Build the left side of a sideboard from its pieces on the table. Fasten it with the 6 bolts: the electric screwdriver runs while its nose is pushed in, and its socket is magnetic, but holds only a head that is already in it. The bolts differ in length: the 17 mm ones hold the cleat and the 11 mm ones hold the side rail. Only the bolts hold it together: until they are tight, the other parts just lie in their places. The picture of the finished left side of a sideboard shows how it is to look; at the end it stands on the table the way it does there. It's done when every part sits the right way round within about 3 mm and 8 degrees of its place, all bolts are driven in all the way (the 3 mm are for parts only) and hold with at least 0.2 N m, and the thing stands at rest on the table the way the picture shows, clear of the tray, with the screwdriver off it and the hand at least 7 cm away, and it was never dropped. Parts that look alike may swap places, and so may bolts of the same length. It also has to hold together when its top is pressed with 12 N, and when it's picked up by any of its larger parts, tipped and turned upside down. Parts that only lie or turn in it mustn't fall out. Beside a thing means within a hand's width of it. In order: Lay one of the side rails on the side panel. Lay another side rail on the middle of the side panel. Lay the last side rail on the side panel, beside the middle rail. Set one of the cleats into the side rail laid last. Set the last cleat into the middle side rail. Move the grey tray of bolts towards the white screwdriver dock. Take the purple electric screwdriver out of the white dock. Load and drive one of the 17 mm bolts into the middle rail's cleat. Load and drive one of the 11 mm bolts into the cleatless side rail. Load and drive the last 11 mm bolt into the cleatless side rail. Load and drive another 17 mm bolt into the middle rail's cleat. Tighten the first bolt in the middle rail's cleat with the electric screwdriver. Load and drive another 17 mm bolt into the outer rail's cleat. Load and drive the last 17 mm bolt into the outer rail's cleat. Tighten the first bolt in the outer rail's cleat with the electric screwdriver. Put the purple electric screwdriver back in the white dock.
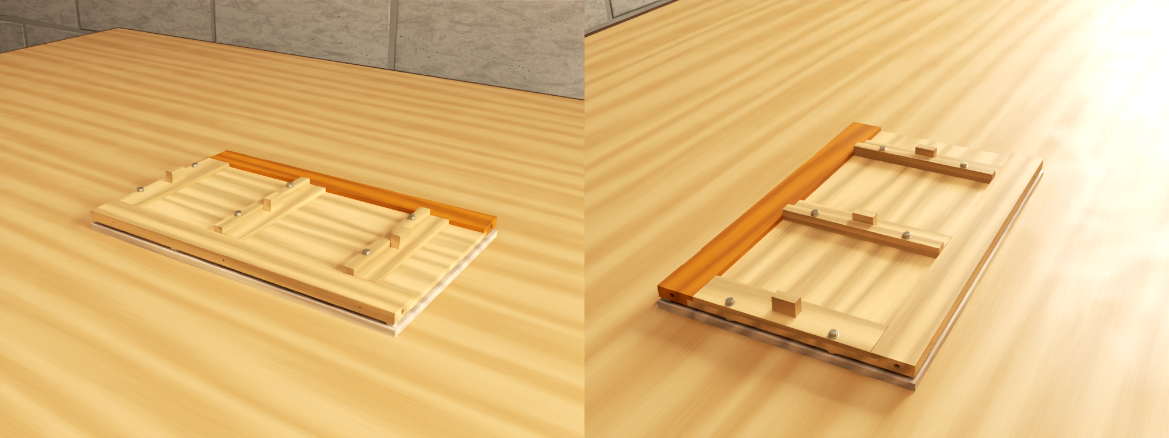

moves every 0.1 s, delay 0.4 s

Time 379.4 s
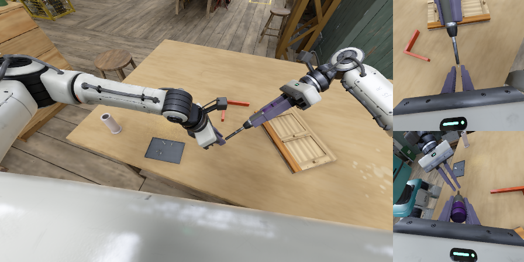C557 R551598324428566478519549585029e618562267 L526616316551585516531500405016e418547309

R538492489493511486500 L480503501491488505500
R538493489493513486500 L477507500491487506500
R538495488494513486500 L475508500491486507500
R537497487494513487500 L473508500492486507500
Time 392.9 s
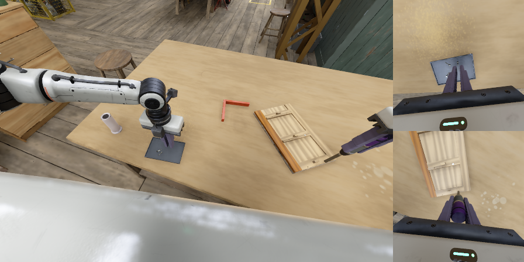C556 R628604302500600501600500495030e639545228 L477629318499600500597501477010e404544303

R502500500500500502500
R506501499501500506500
R511502499501500512500
R515503498502500516500
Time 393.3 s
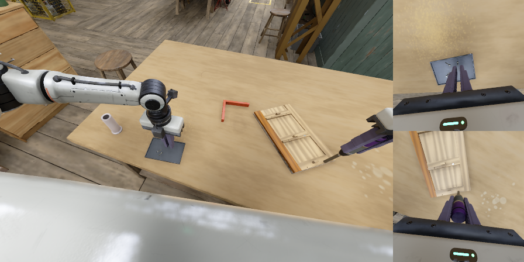C556 R628605302500600501600500494030e639548228 L477629318499600500597501477010e404545303

R516504497502500517500
R515504497502500516500
R513505497502500515500
R509503497501500511500
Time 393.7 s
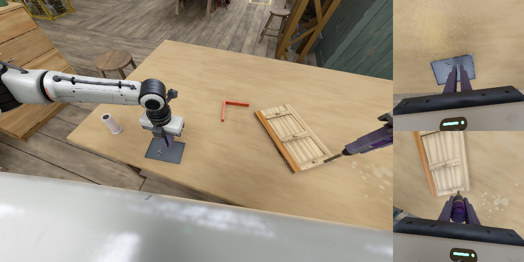C556 R631604301486599503599514495030e639545225 L476629318499600500597501477010e404545303

R504500498500500505500
R501497499
R500495499
R499494500
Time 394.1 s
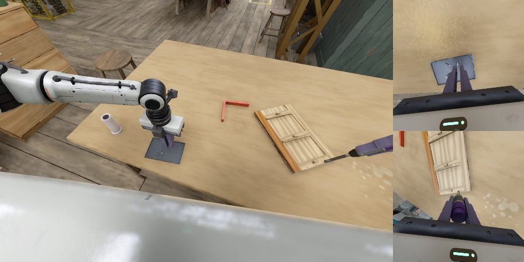C557 R638606300462592507592538495030e639547225 L476629318499600500597501477010e404545303

R500492501
R500492501
R499493500
R499496500
